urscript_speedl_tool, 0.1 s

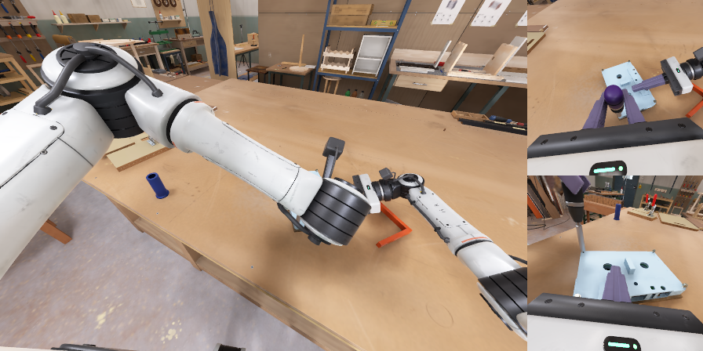R 197 481 391, -90 41 13, 14 -1 99, 0. L 107 342 311, 10 67 73, 99 -1 -13, 34. Base. Camera 528, 0 68 73, 100 0 0

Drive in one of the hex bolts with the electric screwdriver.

speedl(in_tool([0.000, 0.000, 0.000, 0.00, 0.00, 0.00]), a=5) # right
rq_move(255) # right
speedl(in_tool([-0.003, 0.003, 0.005, 0.00, 0.00, 0.00]), a=5) # left
rq_move(206) # left
set_base([0.000, 0.000, 0.00])
